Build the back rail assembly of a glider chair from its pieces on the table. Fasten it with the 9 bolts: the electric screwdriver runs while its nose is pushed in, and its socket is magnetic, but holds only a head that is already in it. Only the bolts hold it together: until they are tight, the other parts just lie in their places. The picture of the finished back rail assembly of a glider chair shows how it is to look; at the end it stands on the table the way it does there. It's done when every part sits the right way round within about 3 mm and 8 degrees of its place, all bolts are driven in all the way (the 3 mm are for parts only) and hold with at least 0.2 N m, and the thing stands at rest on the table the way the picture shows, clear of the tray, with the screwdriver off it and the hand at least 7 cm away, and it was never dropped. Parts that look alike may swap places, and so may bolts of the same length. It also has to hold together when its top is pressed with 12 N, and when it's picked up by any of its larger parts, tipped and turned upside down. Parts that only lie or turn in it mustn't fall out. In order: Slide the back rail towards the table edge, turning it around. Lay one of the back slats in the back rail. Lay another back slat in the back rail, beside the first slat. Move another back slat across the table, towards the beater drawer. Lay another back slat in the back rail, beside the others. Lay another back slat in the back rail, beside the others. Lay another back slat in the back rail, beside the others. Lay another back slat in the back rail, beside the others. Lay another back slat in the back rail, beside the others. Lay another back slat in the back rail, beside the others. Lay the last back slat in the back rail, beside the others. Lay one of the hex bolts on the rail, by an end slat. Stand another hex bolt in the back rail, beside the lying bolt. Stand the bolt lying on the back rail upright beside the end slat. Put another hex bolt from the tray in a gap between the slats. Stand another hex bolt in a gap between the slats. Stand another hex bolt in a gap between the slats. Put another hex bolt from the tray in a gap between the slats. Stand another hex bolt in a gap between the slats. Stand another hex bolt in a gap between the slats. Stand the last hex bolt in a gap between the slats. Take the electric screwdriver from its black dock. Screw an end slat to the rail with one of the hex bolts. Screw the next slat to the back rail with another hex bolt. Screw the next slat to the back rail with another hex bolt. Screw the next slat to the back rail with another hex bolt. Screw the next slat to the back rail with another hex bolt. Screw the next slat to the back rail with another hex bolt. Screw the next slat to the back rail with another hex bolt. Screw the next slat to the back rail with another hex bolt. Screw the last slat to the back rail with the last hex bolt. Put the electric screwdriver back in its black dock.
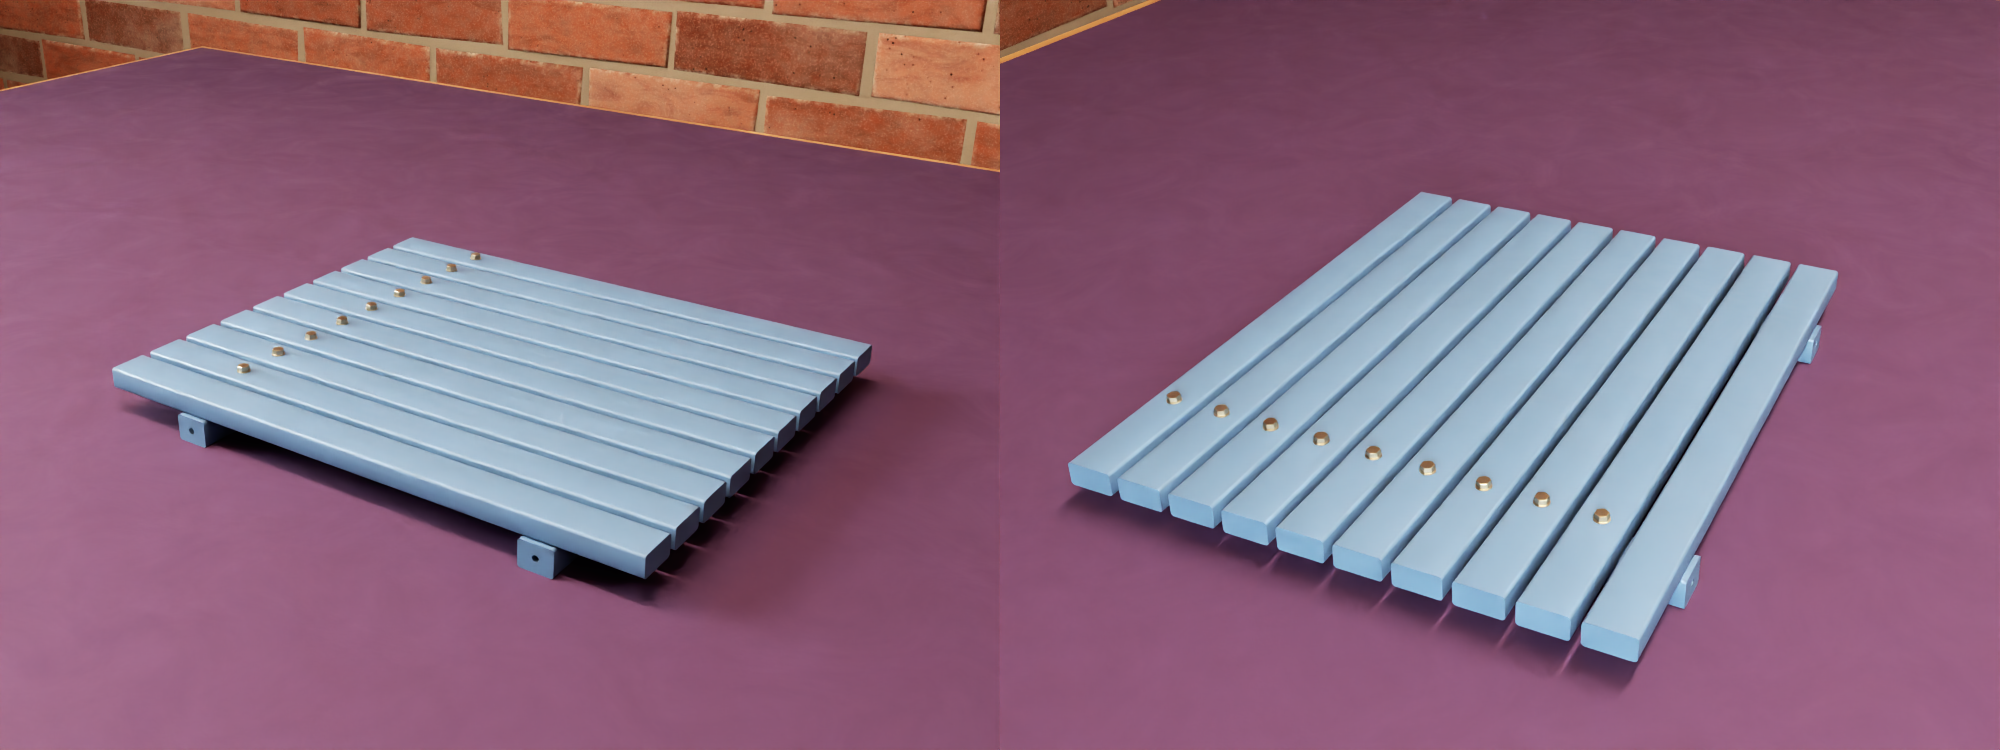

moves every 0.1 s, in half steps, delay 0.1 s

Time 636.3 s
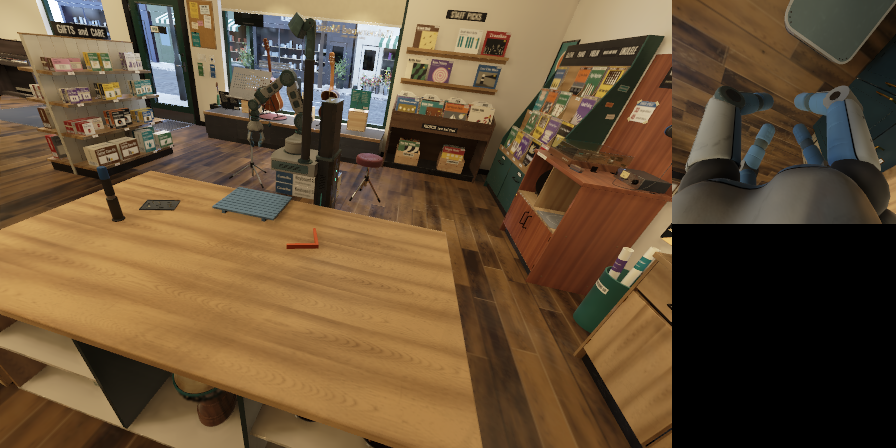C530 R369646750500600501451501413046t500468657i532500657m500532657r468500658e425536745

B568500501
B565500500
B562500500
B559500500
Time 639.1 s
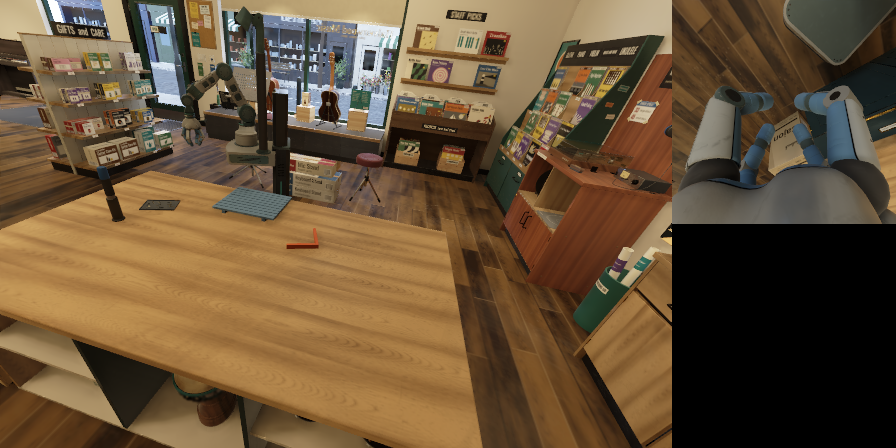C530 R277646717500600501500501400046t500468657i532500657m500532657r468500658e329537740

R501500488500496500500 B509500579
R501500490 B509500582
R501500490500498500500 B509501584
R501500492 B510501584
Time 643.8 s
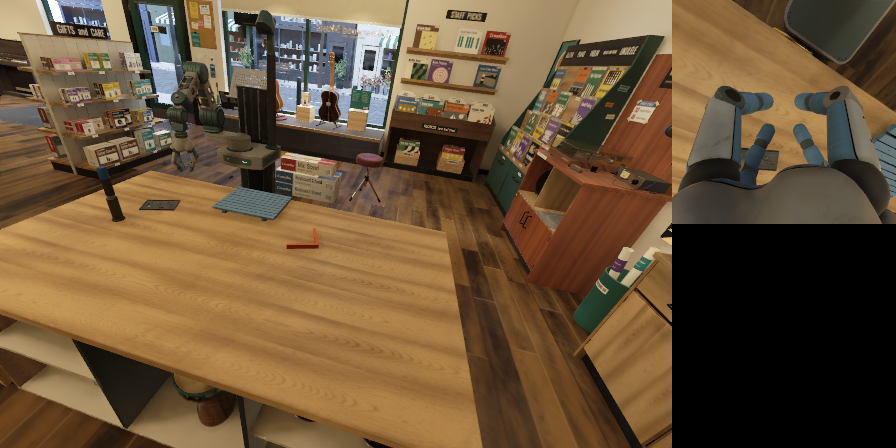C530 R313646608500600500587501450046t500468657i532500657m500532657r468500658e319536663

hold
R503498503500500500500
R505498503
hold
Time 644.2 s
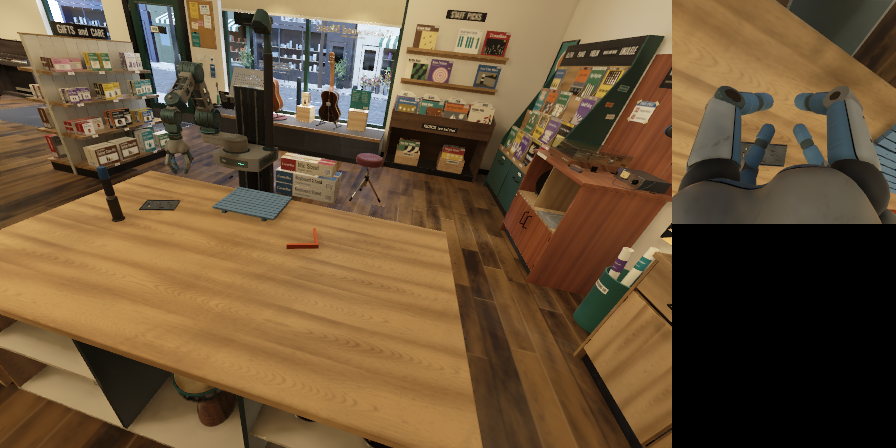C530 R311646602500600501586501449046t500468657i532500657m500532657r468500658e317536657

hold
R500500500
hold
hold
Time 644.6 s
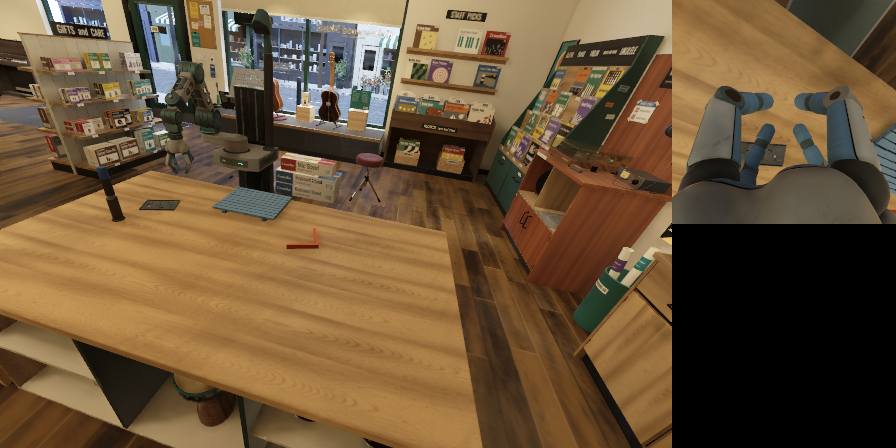C530 R311646602500600501586501449046t500468657i532500657m500532657r468500658e317536657

hold
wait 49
Rt500494502i510500503m500506502r490500503
Rt500476505i534500506m500524505r470500506
Rt500459504i564500497m500542504r439500498
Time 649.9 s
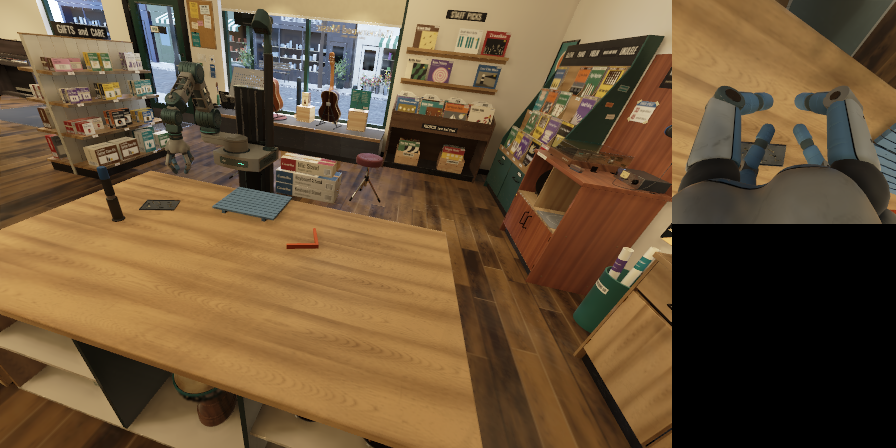C530 R311646602500600501586501449053t500464659i537500659m500536658r462500659e317536657

Rt500451499i571500485m500546500r421500479
Rt500466495i554500481m500539495r440500477
Rt500480495i526500487m500524495
Ri514500490r488500491
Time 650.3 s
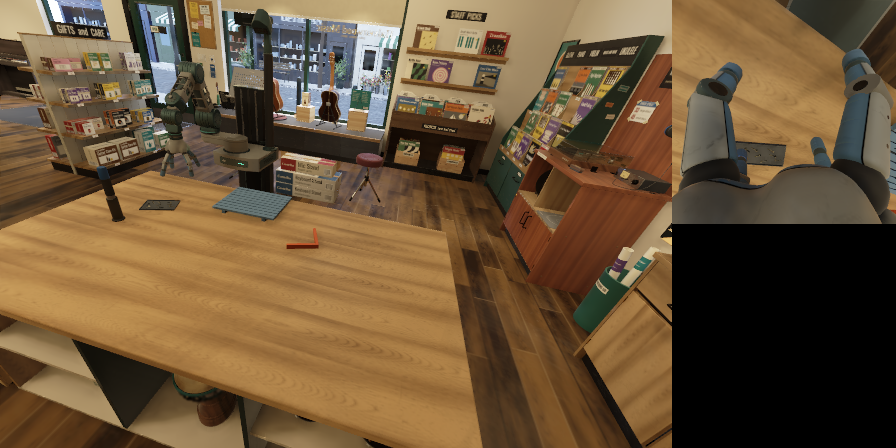C530 R311646602500600501586501449155t500412659i611500648m500586660r384500645e317536657

Ri510500491r494500495
Ri508500493
hold
hold
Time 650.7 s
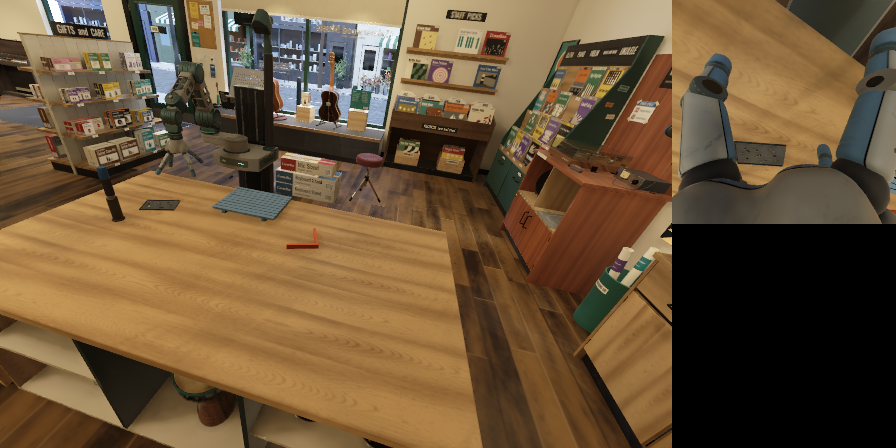C530 R311646602500600501586501449161t500406657i622500640m500593658r377500639e317536657

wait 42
R500500494
R497500480
R496502460500502500500
R494506436500504500500
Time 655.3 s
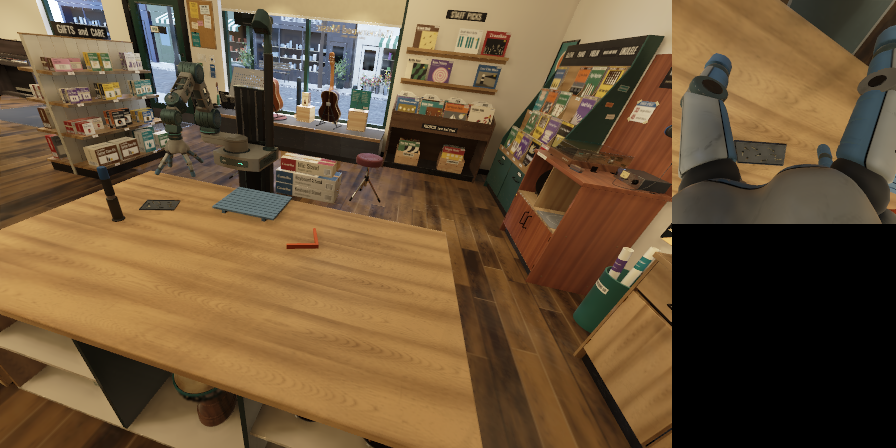C530 R311646599500600501586501449161t500406657i624500638m500593658r376500638e317537654

R493508417500504500500
R491508407500504500500
R490508404498504500500
R489508402498506500500
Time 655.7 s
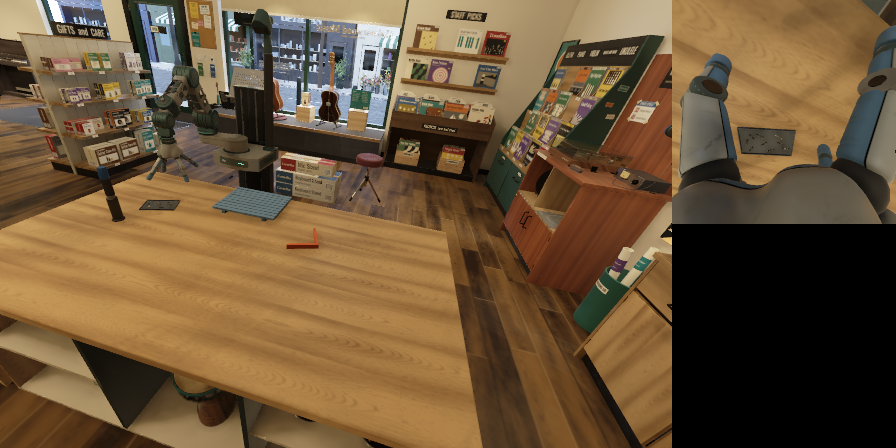C530 R309647583500600501585500447161t500406657i624500638m500593658r376500638e315541642

R489510402
R489510400498504500500e497544424
R491512409498504500500
R494518427499504502500
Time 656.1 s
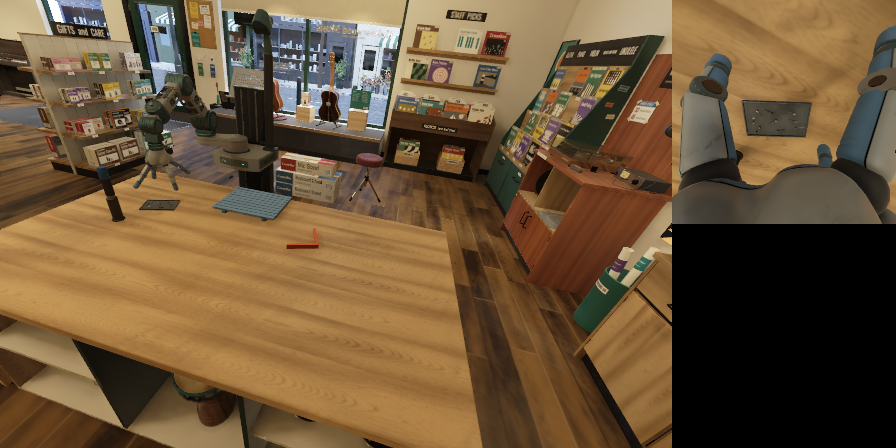C530 R307649562500600501583500444161t500406657i624500638m500593658r376500638e314549624

R496520452
R498520476496502501500
R498514490
R500506498498500500500
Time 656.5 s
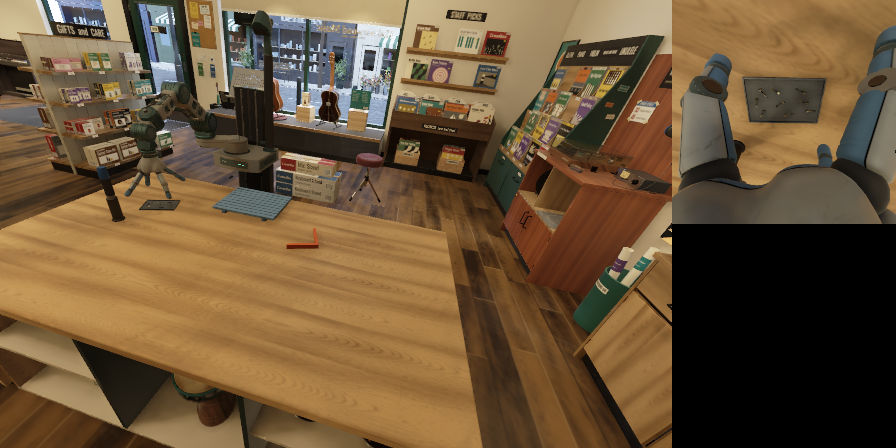C530 R306653551500600501582501442161t500406657i624500638m500593658r376500638e314556614

hold
hold
hold
hold
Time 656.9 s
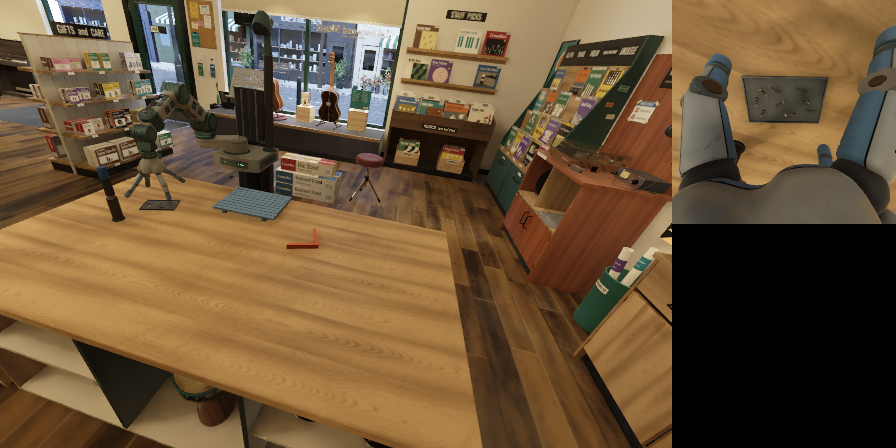C530 R306654550500600500582500442161t500406657i624500638m500593658r376500638e314556614

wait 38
Rt500502500m500498500
R498502500t500512500m500488500
R496504499500502500500t500512500
R491506498500504500500t500511499m500489499
R487506497500506500500t500511499m500490499
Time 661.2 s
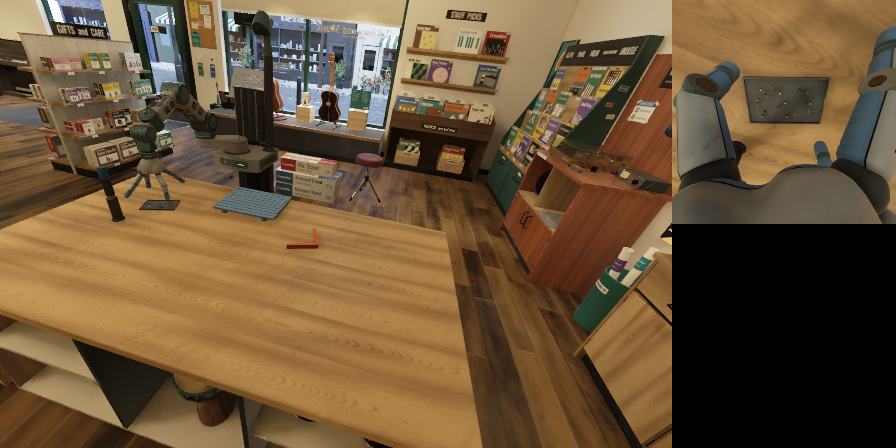C530 R305655550500600500581500441143t500420658i624500638m500581658r376500638e314556614

R484506496500506500500t500512500m500489500
R482508494500506500500t500513500m500488500
R482508494500506500500t500513500m500488500
R483508496500508500500t500512500m500488500
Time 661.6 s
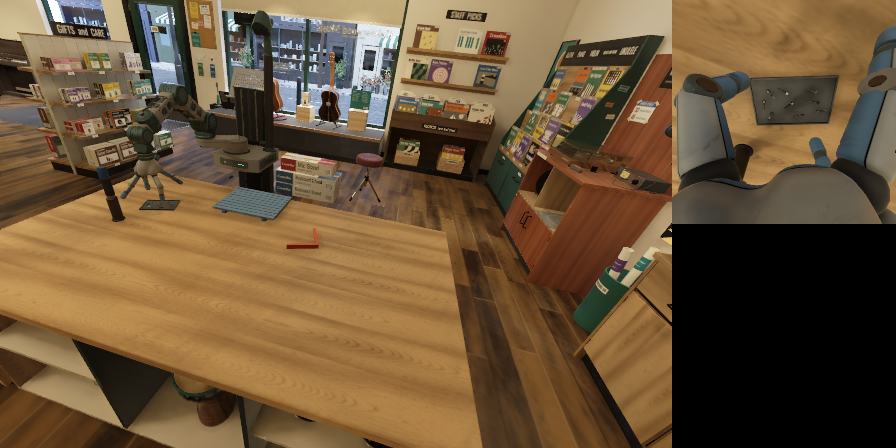C530 R301657549500600500578500437113t500436657i624500638m500567658r376500638e312558612

R481506497500508500500t500512500m500488500
R481506497500506500500t500512500m500488500
R482506494500506500500t500512500m500488500
R480508495500508500500t500512500m500488500
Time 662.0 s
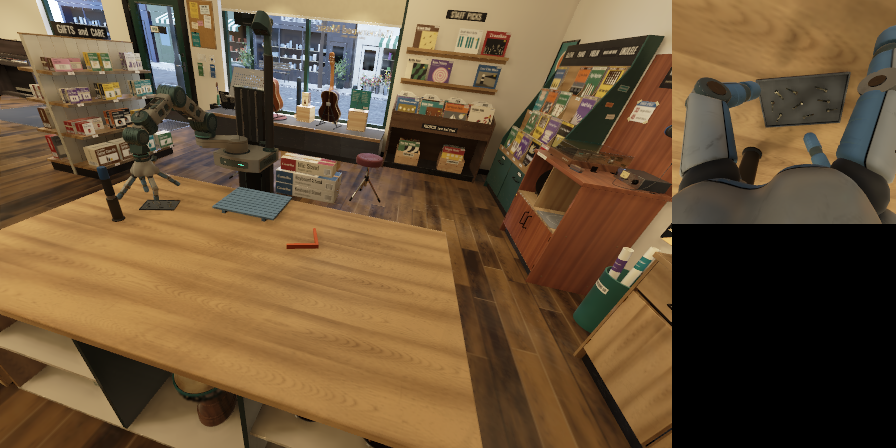C530 R298658549500600500575500434087t500449657i624500638m500555658r376500638e311559611

R483508496500508500500t500512500m500488500
R483508496498506500500t500512500m500488500
R484506494498506500500t500512500m500487500
R484506494500506500500t500512500m500487500
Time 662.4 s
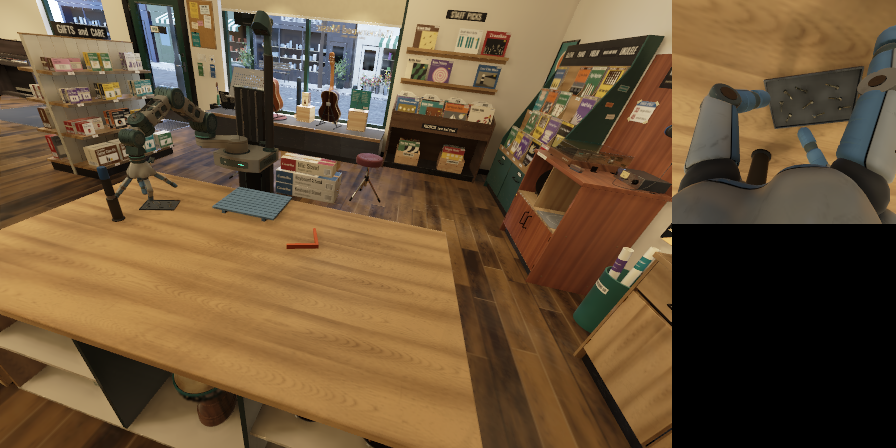C530 R293660547500600500571500429053t500466657i624500638m500539658r376500638e308561610

R486506495500504500500t500512500m500487500
R491504498500504502500t500511500m500487500
R496502499t500505500m500488500
Rt500504500m500494500
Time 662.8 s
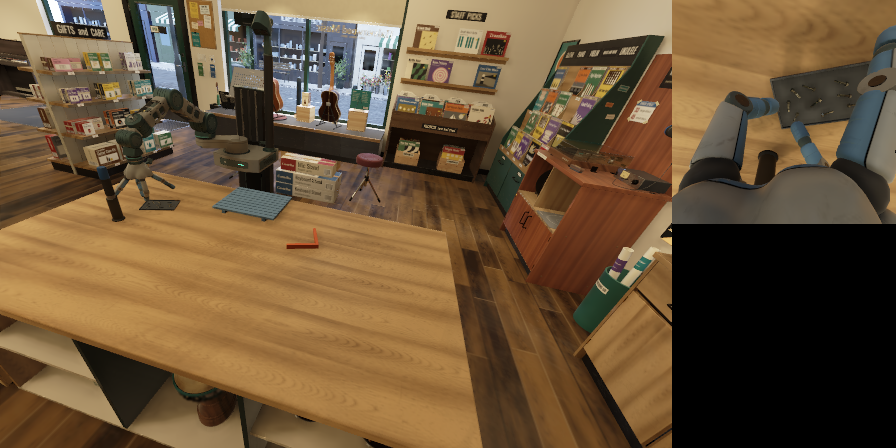C530 R291661547499600500569501427025t500480658i624500638m500523658r376500638e308562609

R498500500t500501500m500498499
Rt500505498i499500501m500494497r501500501
Rt500508497i495500504m500489495r504500504
Rt500508497i493500506m500489495r507500506
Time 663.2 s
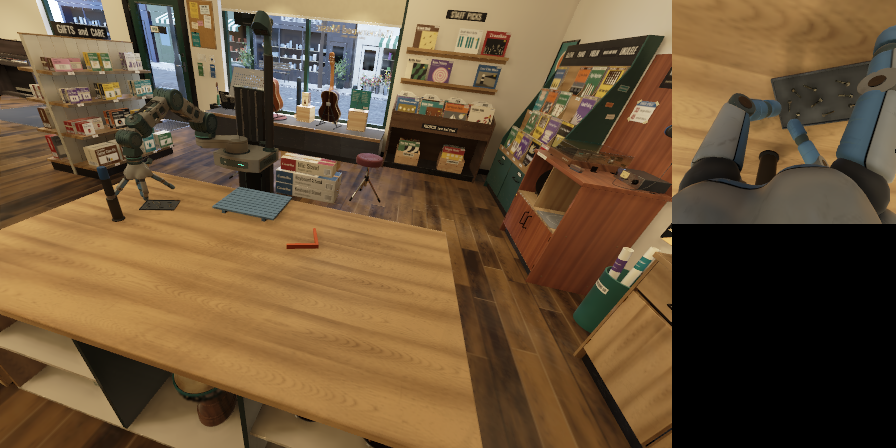C530 R291661547499600500569501427016t500483657i623500639m500518656r377500639e307562609

Ri493500505r507500506
Rt500494503i504500497m500506504r496500496
hold
Rt500494502r494500495
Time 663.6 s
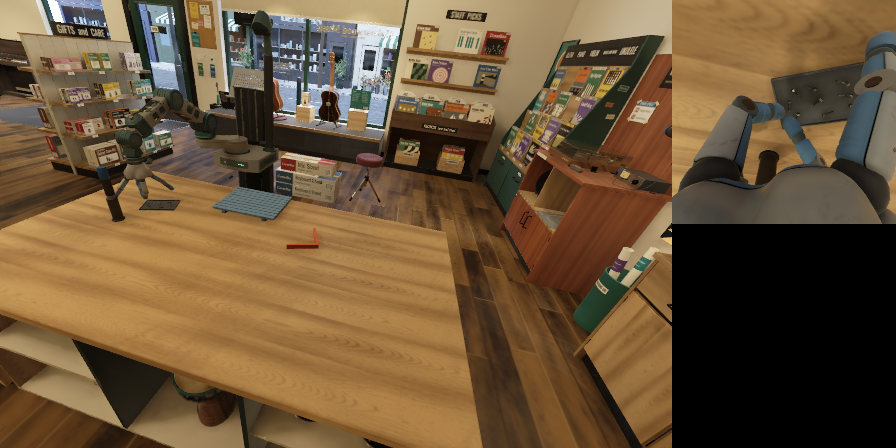C530 R291661547499600500569501427013t500484657i622500640m500515656r378500640e308562609

Ri502500498
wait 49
R505502505502500501500
R513506509505500503500
R520514513506500507500
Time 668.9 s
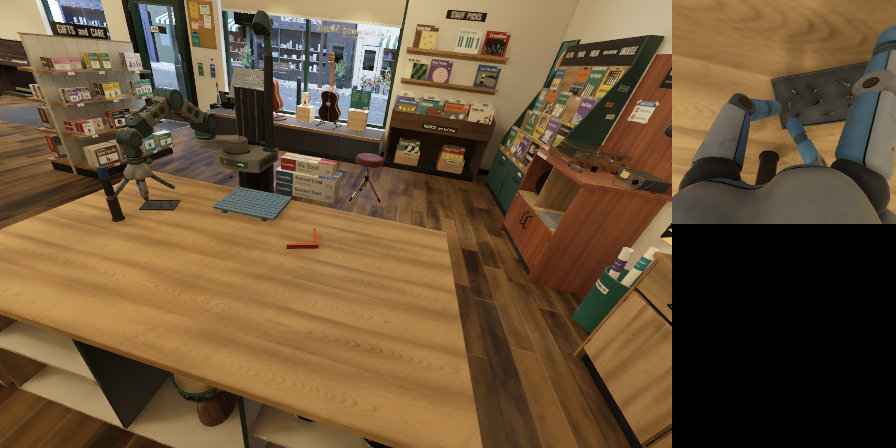C530 R292661548499600501569502427017t500482657i624500638m500518658r376500638e308562608

R523518517509502510500
R520520515508502508500
R513520509
R506516507502500501500
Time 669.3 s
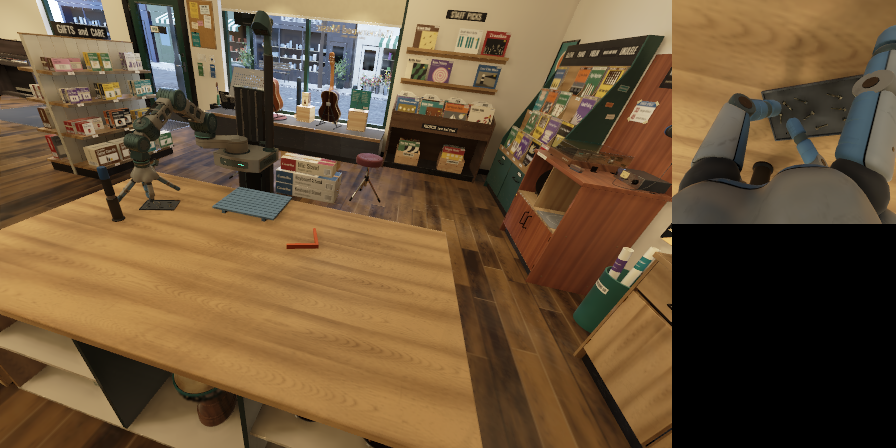C530 R296664550494600506568509427017t500482657i624500638m500518658r376500638e312562607

R503512503
hold
hold
hold
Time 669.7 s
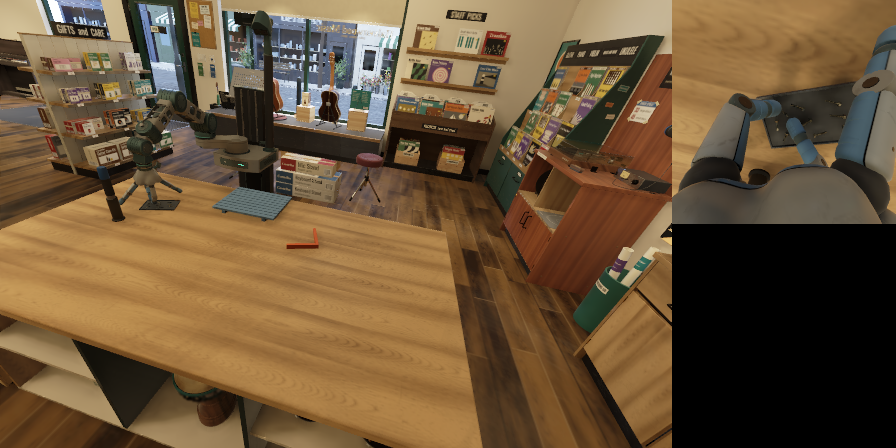C530 R297667551493599507568510427017t500482657i624500638m500518658r376500638e313563606

hold
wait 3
R500504500
R500508500
hold
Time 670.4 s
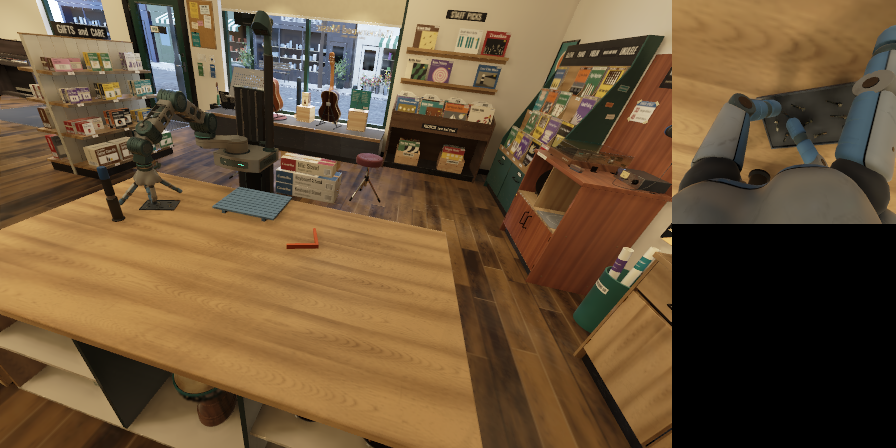C530 R296668551493600507568510427017t500482657i624500638m500518658r376500638e313564606

hold
hold
Rm500502500
hold
Rm500502501
R500502500m500502501
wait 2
R500504500m500503501
Rt500504500m500497501
hold
R499504502t500505500m500497501
Rt500501500m500501500
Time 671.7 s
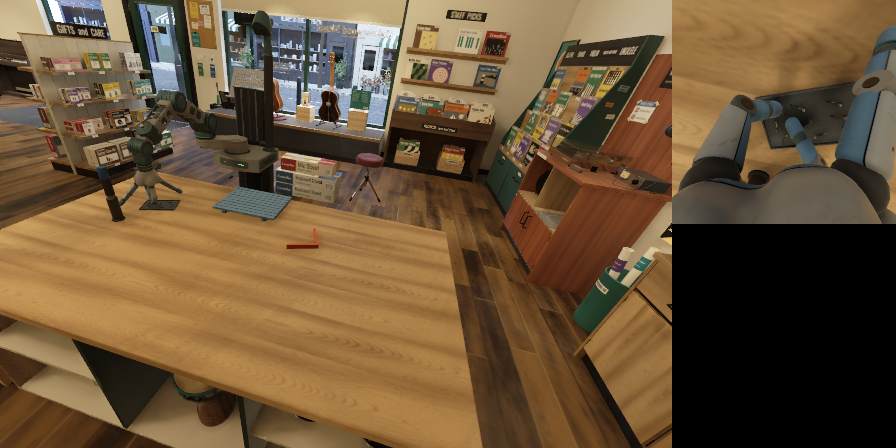C530 R297668551493600507568510427011t500485657i624500638m500515657r376500638e313564606

Rt500503498i499500501m500496498r501500501
Rt500504498i497500503m500494497r503500503
Rt500504498i495500504r505500504
Ri495500505r505500504
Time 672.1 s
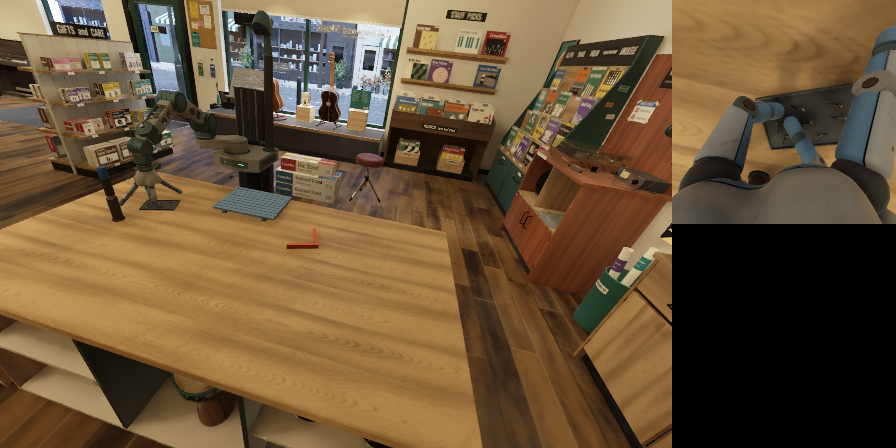C530 R297668551493600507568510427007t500487656i623500639m500513656r377500639e313564606

Ri495500504m500495498r505500504
Rt500501499i493500505m500494497r507500505
Rt500502499i494500505m500493497r507500505
Rt500503499i493500505m500492496r507500505
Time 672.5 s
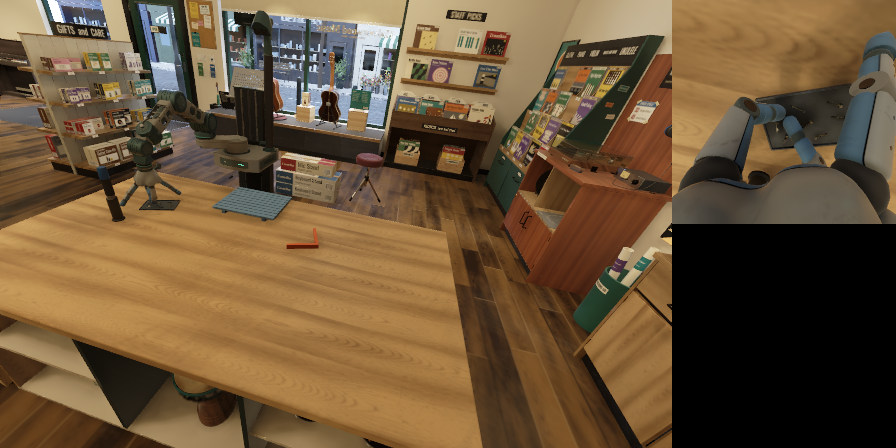C530 R296668551493600507568510427003t500490655i616500645m500512656r384500645e313564606

R500502500t500504498i493500505m500491495r507500505
Ri495500503r507500505
Ri495500503r507500504
Ri496500502r505500503
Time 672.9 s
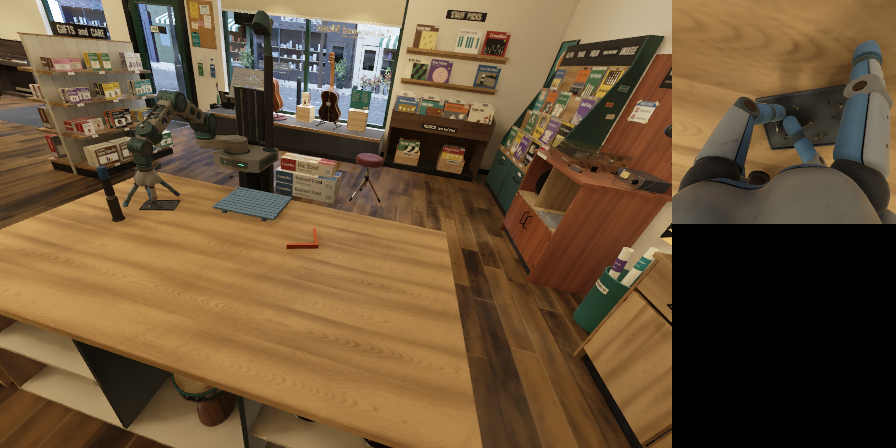C530 R296668551493600507568510427003t500490655i609500650m500511656r392500651e313564606

Ri495500503r504500502
Ri495500503r504500502
Ri495500502
Ri497500501r503500501
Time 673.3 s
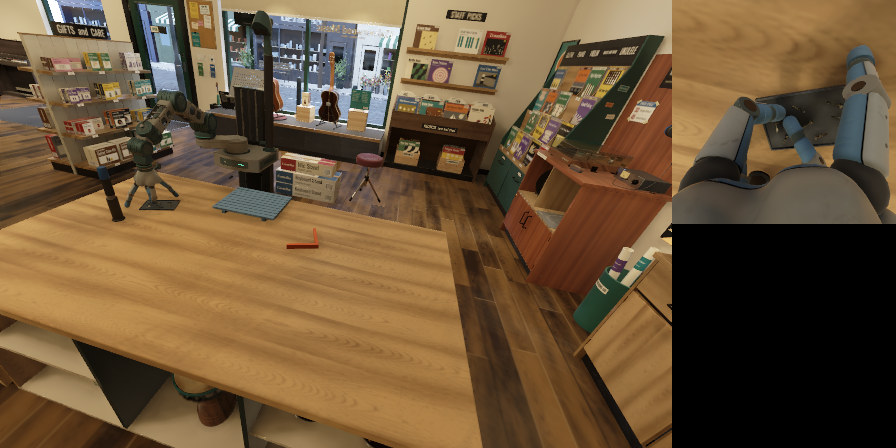C530 R296668551493599507568510427003t500490655i602500654m500511656r399500654e313564606

Ri498500501r503500501
Ri497500501r503500501
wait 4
R500498500
R500490500
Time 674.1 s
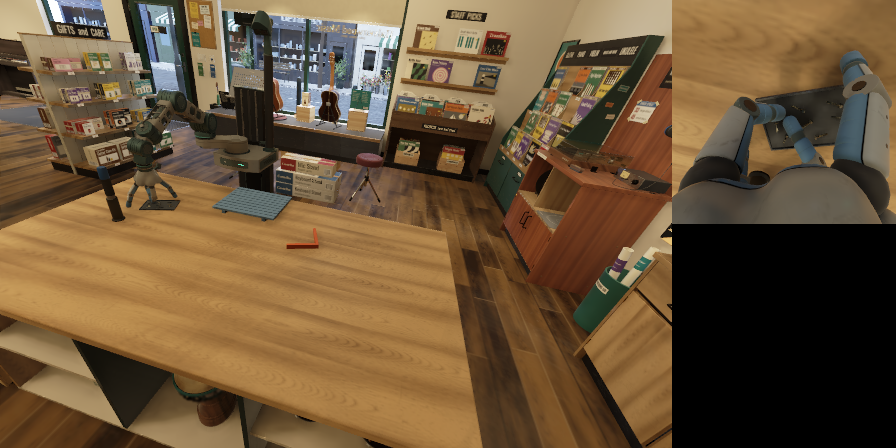C530 R296668551493599507568510427003t500490655i597500656m500511656r403500656e313564606

R500478500
R502468501500502500500m500491495
R510460499500506500500
R525458494498514500500
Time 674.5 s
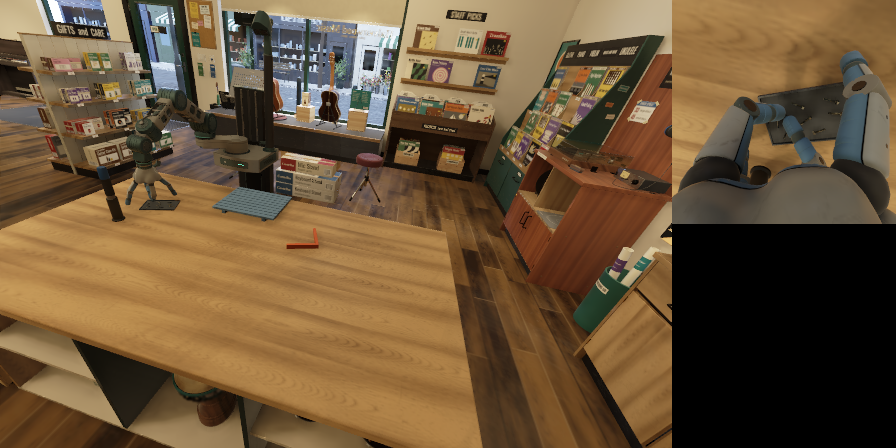C530 R297664552493600507567510427003t500489655i597500656m500511655r403500656e313562607

R553468489498528500500e524488506
R576480483496542501500
R592486479497550503500
R599490477497554503500
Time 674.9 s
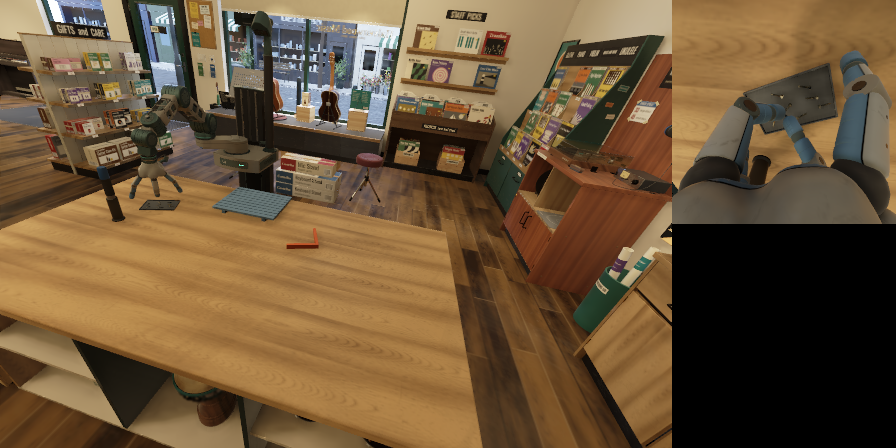C530 R309657549494600506547508412003t500489655i597500656m500511655r403500656e321558607

R602494478496558501500
R603496482496558501500
R601496484496558501500e545504489
R603498484494556501500
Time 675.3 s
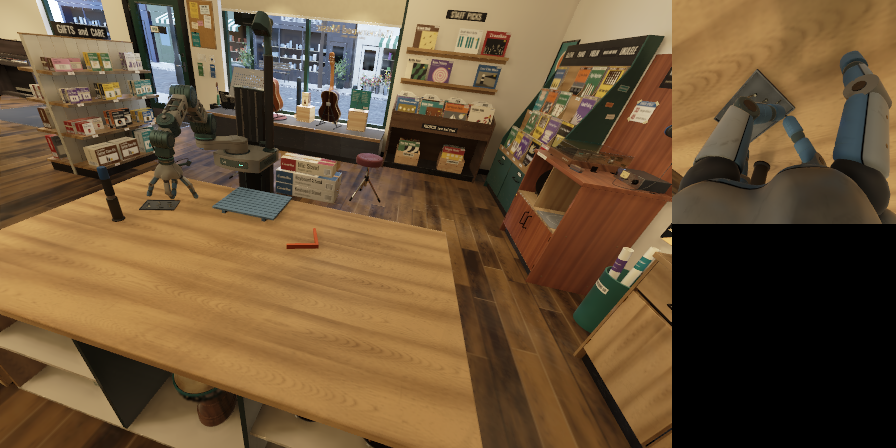C530 R331655544494600506507506400003t500489655i597500656m500511655r403500656e331557604

R604500486494556500500
R608500485496556499500
R606498487496558499500
R605498492496558499500
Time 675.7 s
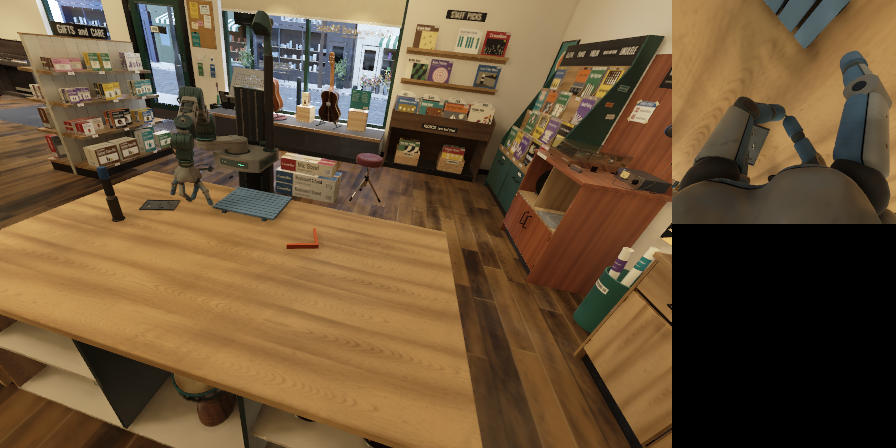C530 R354655541496600504465502406003t500489655i597500656m500511655r403500656e342558601

R606500495498556499500
R607502499498556500500e555512488
R607500499496556501500
R606498502496556499500
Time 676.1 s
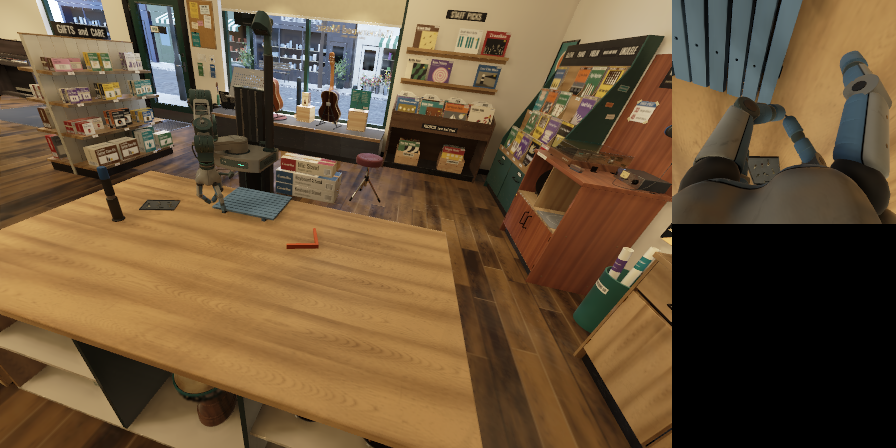C530 R377655540497600503430500429003t500489655i597500656m500511655r403500656e354560598

R604500502498556499500
R600498503498556499500
R599498510496556499500
R603498515496556499500e556512500
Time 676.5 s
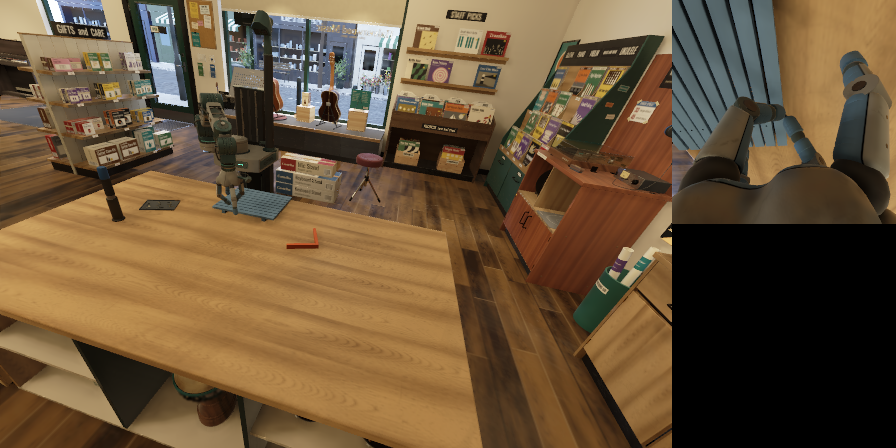C530 R396655540498600503409499459003t500489655i597500656m500511655r403500656e364561596

R607500516498556499500
R605502514498554499500
R594504513498552499500
R577504511498542499500
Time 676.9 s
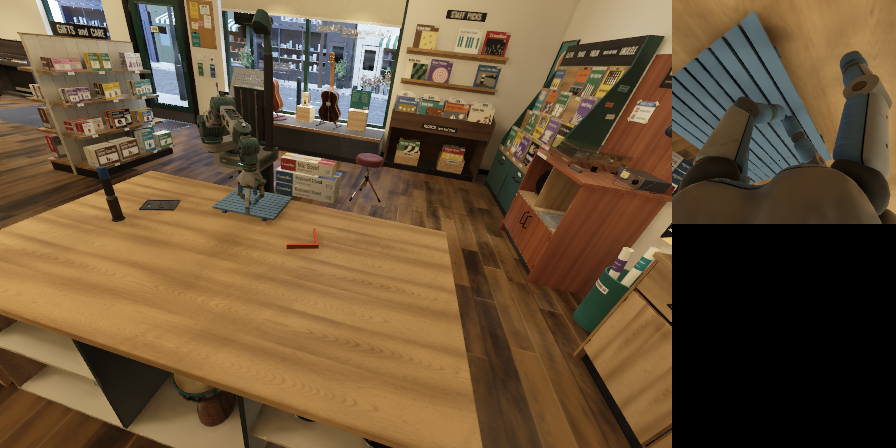C530 R419655543499600501400499499003t500489655i597500656m500511655r403500656e377564595

R551506507498528499500
R528508505500516498500
hold
hold
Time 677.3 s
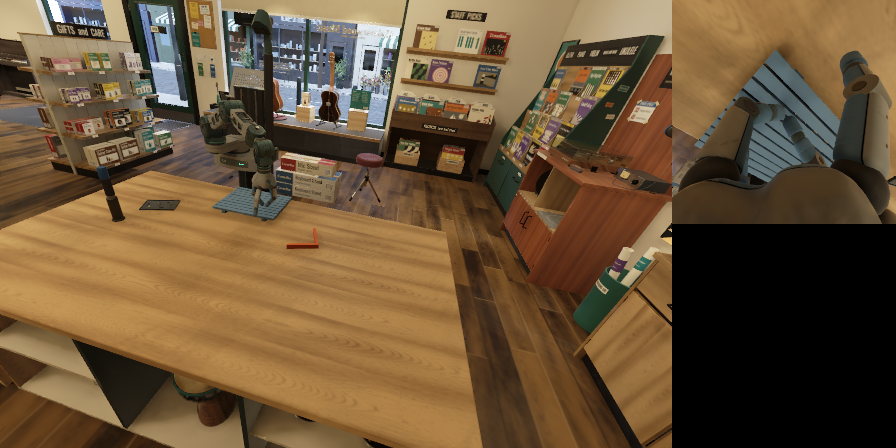C530 R431656545500600500402499522003t500489655i597500656m500511655r403500656e385566595

R500500502
hold
hold
hold
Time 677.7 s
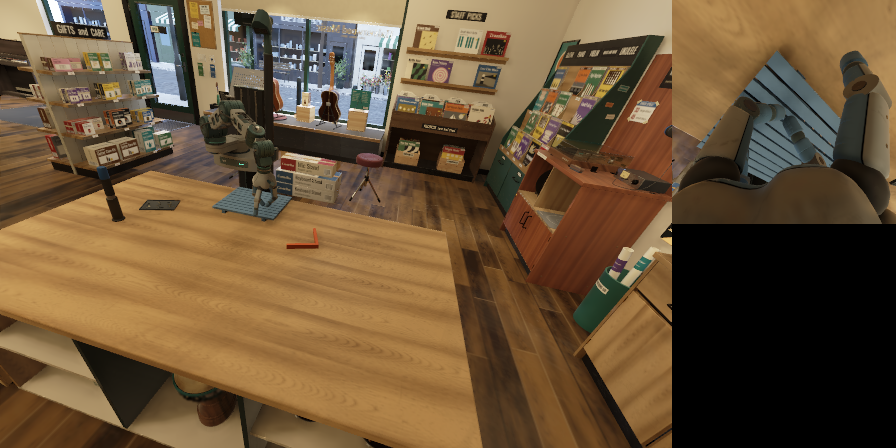C530 R431656545500600500403500523003t500489655i597500656m500511655r403500656e385566595

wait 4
R500500498
R496504493
R493508487
R489514480
R485518475
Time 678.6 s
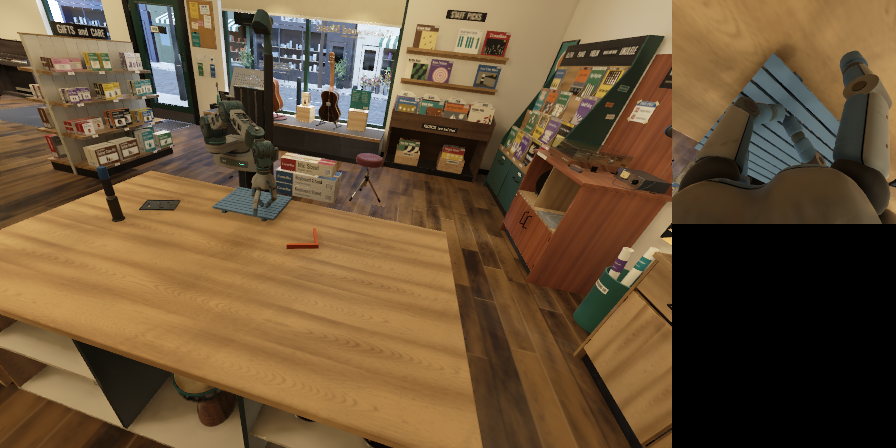C530 R430658543500600500403500522003t500489655i597500656m500511655r403500656e385568593

R488520476
R492518485
R497514495
R500508498
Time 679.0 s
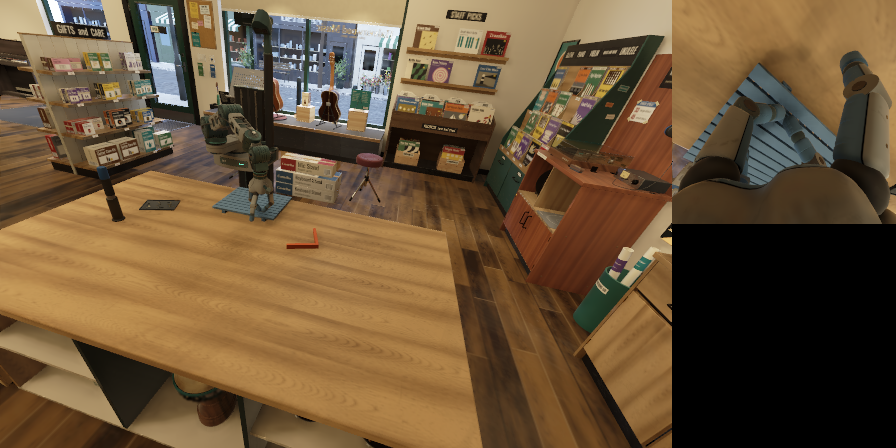C530 R428662539500600501403500522003t500489655i597500656m500511655r403500656e385570591

hold
hold
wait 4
Rt500504498i502500500m500492495r499500500
Rt500500499i510500495m500497498r490500495
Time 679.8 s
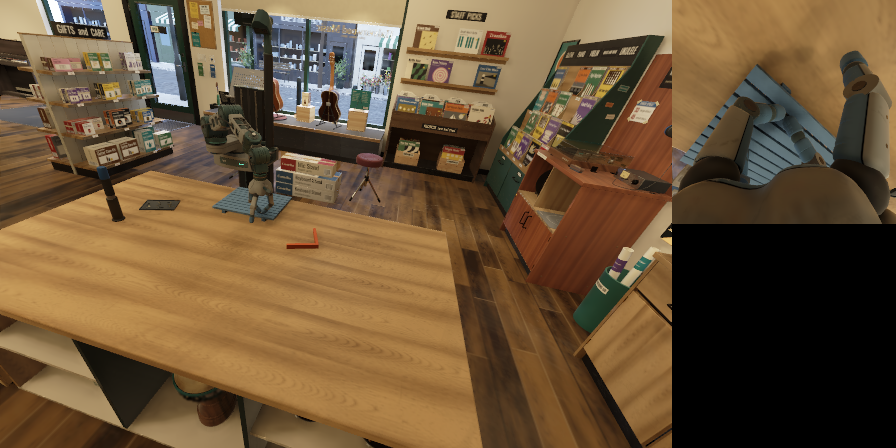C530 R428662539500600500403500523003t500489655i597500656m500511655r403500656e385571591

Rt500495502i518500490m500504501r481500489
Rt500493502i520500487m500508502r480500487
Ri517500487m500508503r486500490
Ri509500493r489500491
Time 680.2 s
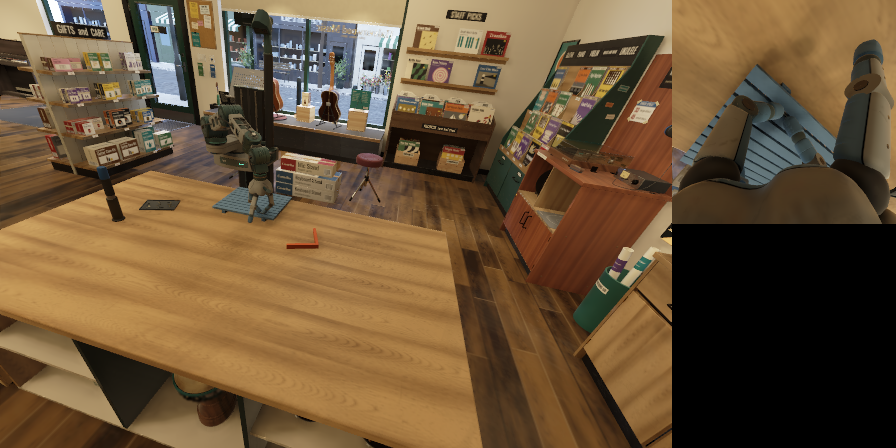C530 R428662539500600500403500523013t500484657i616500645m500515656r384500645e385571591

Ri506500495
hold
hold
R500496500
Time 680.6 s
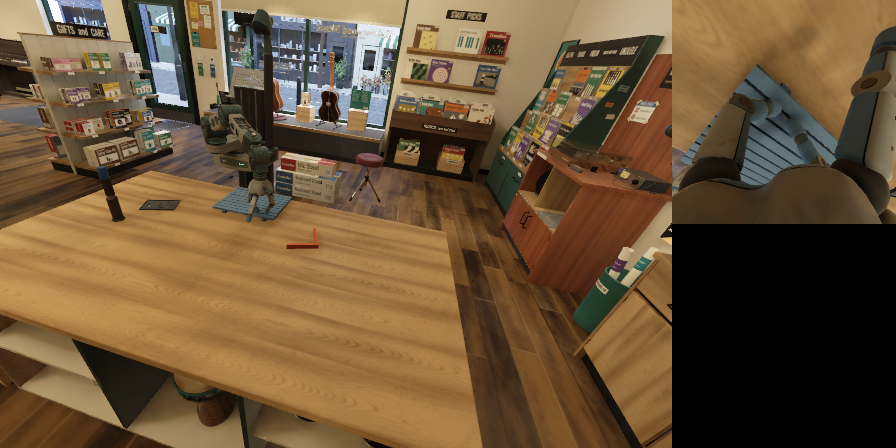C530 R428662539500600500403500523018t500482657i623500639m500518658r376500638e385571591

R500492500
R500486500
R503482503
R508480515
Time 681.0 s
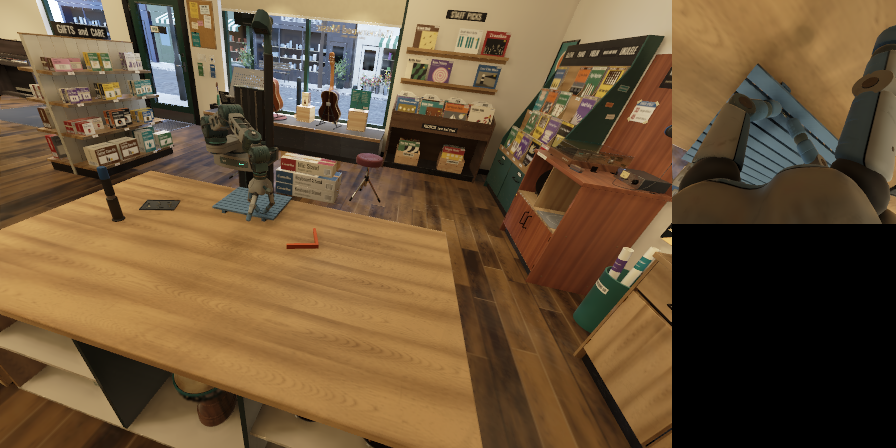C530 R428660539500600500403500523018t500482657i624500638m500518658r376500638e385569591

R513482526
R514486530
R510492524
R505496513
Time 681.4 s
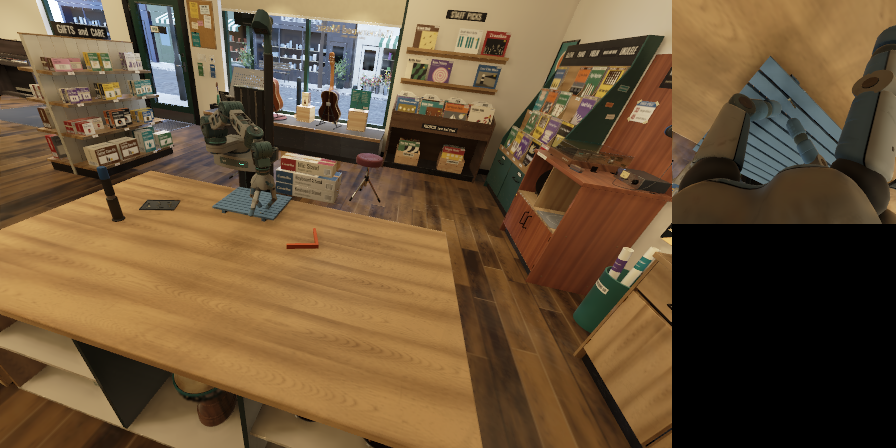C530 R431657544500600500403500522018t500482657i624500638m500518658r376500638e385566594

hold
R500500500500500500500
hold
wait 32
R494500500
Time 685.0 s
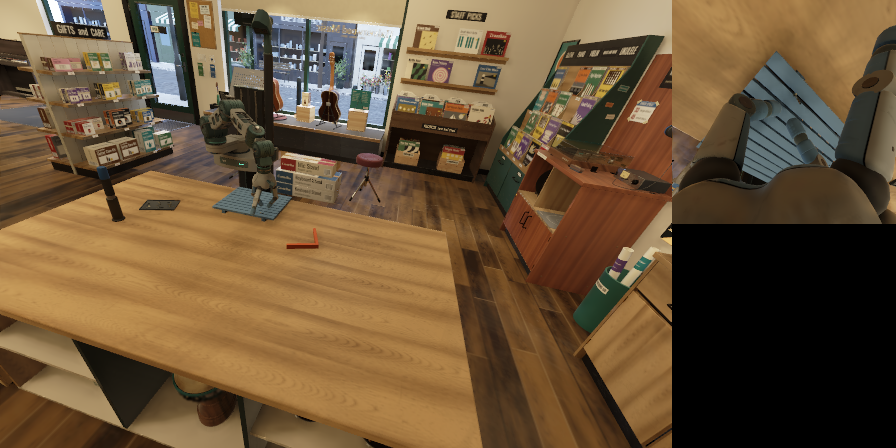C530 R431656545500600500403500523018t500482657i624500638m500518658r376500638e385566595

R482498501
R461498500
R434496498
R413498498e439484512
